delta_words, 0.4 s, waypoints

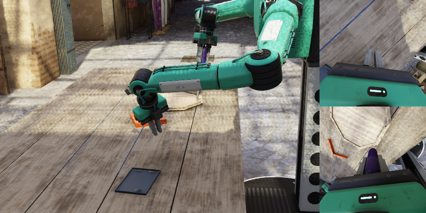R 179 383 1840, -17 97 -17, 79 24 56, 33. L -36 510 1307, 16 92 35, 81 -32 48, 9. Base. Camera 589, -2 31 95, 100 5 0

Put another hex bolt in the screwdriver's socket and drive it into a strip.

R up 1 tipaway 0 close 10 L left 9 down 6 near 94 tipnear 14 ccw 23 tipright 1 open 1 B500500500
